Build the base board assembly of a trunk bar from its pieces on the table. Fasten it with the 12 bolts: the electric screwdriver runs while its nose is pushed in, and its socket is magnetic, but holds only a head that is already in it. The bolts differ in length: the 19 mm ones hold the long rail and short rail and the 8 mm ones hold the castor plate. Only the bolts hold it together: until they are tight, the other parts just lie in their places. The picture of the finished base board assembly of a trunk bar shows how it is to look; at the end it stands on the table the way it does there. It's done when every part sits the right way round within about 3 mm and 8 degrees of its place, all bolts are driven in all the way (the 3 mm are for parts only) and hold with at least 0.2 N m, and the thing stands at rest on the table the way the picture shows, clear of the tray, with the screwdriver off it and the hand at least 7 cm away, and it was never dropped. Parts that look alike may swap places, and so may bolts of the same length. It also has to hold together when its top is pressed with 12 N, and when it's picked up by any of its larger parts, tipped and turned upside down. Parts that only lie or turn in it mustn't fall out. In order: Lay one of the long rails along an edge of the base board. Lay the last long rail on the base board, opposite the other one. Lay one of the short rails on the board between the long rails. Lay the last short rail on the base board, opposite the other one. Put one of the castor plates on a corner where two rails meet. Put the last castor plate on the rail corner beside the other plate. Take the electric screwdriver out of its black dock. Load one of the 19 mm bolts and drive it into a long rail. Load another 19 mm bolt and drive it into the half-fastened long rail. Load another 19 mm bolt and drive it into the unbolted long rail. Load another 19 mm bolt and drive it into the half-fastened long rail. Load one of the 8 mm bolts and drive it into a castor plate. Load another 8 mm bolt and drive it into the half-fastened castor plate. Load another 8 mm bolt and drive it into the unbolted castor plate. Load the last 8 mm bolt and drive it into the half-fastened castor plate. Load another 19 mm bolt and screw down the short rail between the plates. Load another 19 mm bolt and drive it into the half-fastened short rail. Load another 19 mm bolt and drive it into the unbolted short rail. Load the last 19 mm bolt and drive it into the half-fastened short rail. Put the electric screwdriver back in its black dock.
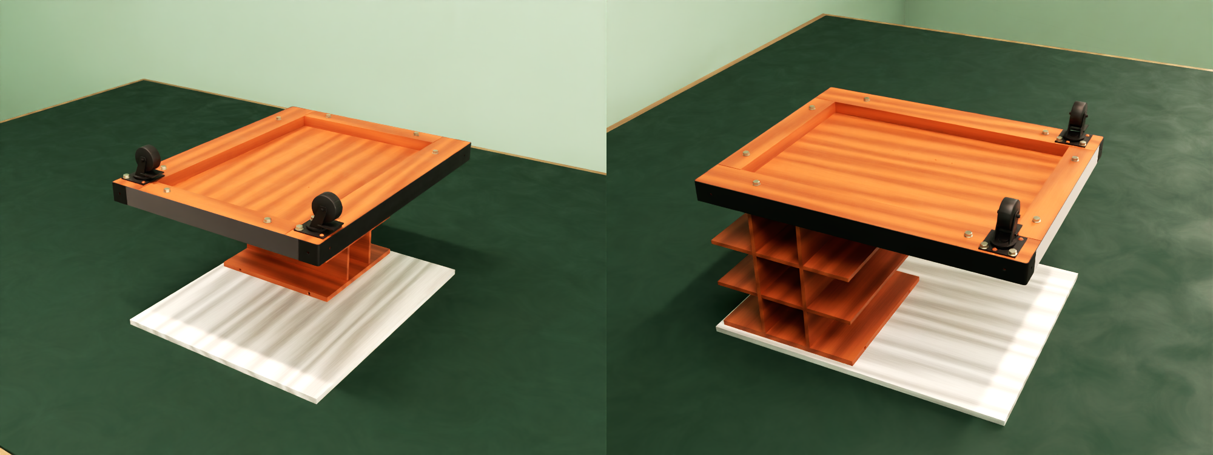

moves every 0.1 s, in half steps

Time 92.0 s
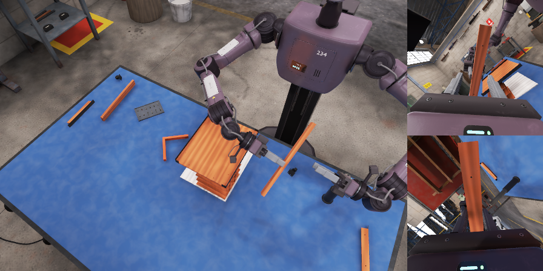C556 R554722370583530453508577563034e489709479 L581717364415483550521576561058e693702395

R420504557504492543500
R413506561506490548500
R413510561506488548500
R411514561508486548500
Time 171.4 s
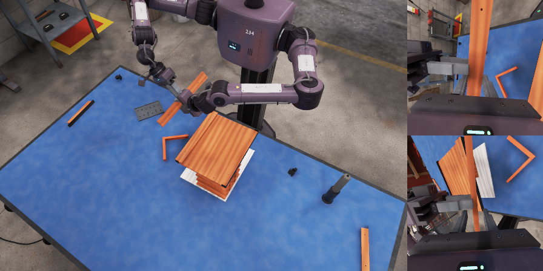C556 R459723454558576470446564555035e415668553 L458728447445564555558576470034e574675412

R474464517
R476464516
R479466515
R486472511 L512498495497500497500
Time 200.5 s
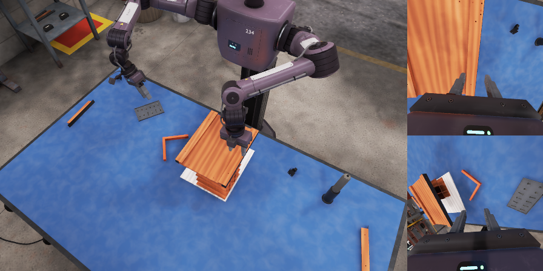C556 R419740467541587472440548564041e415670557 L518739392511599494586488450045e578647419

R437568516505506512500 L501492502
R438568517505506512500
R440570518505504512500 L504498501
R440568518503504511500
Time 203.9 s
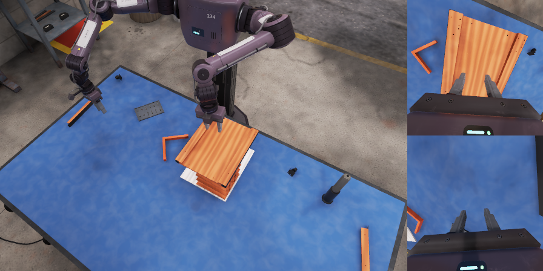C556 R348780481523596481427530562041e363681556 L494738421511599496593488465045e548646458

B491448520
B491448521
B491452520
R507496498 B493459517
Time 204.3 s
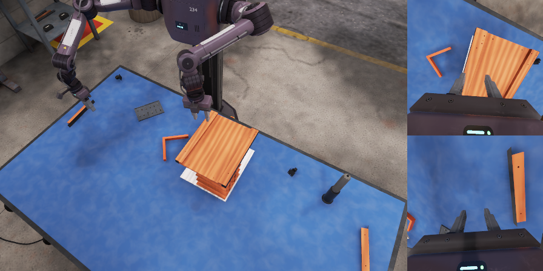C556 R332781485525595483424530557041e345681560 L482738434512599496595487471045e535646474

B495469513
B496479509
B498490504
B498493503
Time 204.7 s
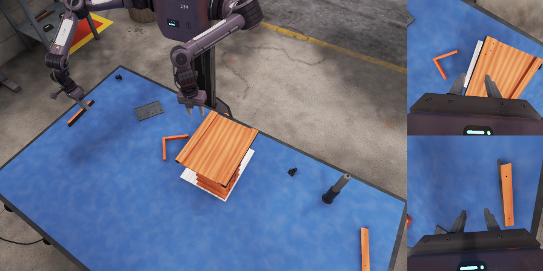C556 R326781486525595483422530555041e336681561 L477738439512599497596487473045e529646481

B495485507
B490472513
B487461517
B485453519
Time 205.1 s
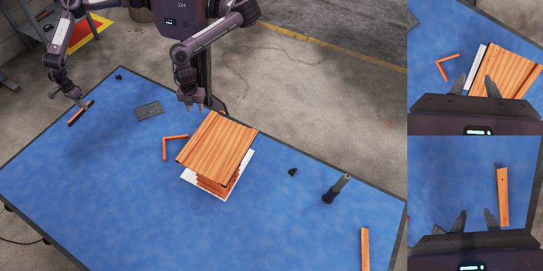C556 R322780487525596484420529552041e328681563 L474738446512599498597488477045e523646490

B484449521
B484449522
B485452521
B487459518
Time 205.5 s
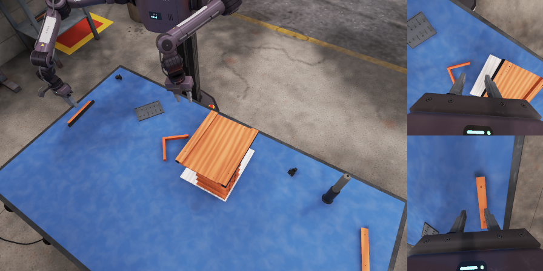C556 R307781491527595486417530547041e310681567 L462738460512599498598487483045e509646506

B490469514
B494480509
B498492504
hold
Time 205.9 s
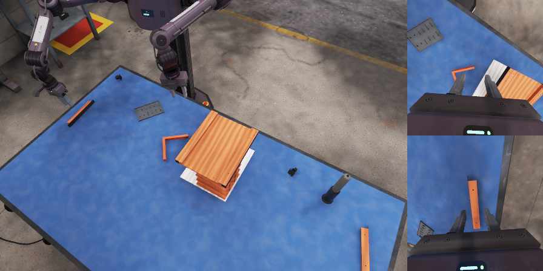C556 R302781492527595487416530544041e302681568 L457738466513599498598487486045e503646514

hold
hold
hold
hold
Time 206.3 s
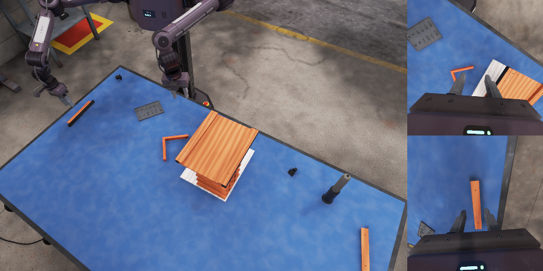C556 R303780492527595487415530544041e303681568 L458738465512599498598488486045e504646513

hold
hold
hold
hold
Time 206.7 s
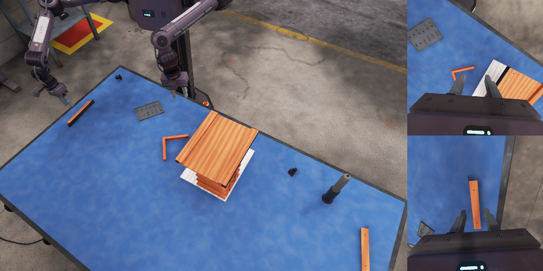C556 R302781492527595487416530544041e302681568 L458738466512599498598488486045e503646513

hold
hold
hold
hold
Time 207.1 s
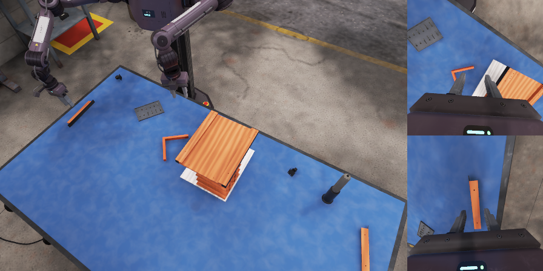C556 R302780492527595487416530544041e302681568 L458738466512599498598488486045e503646513

hold
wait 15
R504502501
R506512502
R510526501
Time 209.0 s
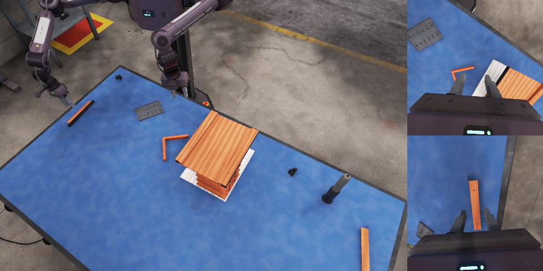C556 R303783492527595487416530544041e303681568 L458738466512599498598488486045e503646513

R517540499
R517544499
R515538498
R513530500
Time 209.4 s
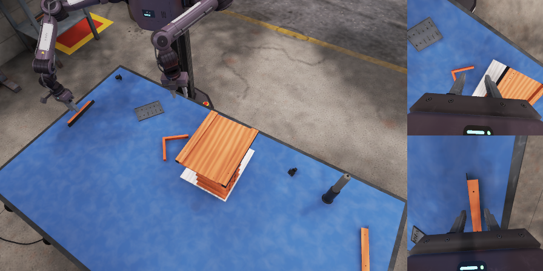C556 R306792491527595487416530544041e304685565 L458738465512599498598488486045e503646513

R511526499
R509522498
R506514500
R506508502
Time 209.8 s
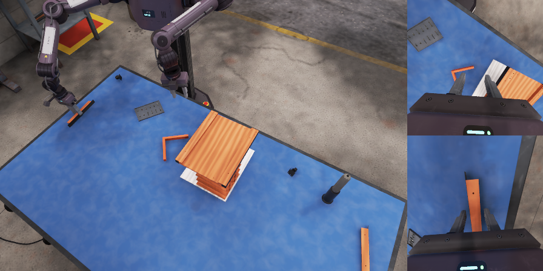C556 R307797491527595487416530544041e305688563 L458738466512599498598488486045e503646513

R504504501
hold
R501500502500500500460
hold
hold
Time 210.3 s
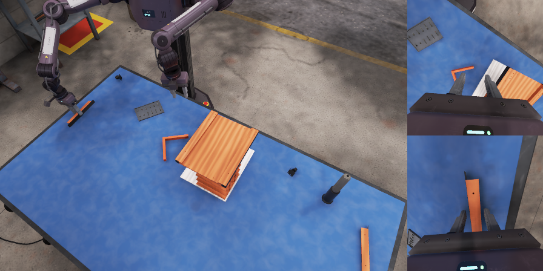C556 R307797491527595487416530544041e305689563 L458738466512599498598488486045e503646513

hold
hold
hold
hold
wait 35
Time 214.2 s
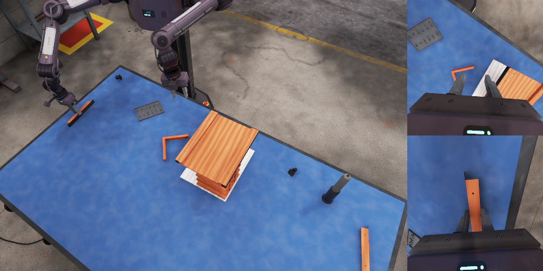C556 R307797491527595487416530544024e305689563 L458738466512599498598488486045e503646513

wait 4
R504490501
R504478501
R501460502
R501442504
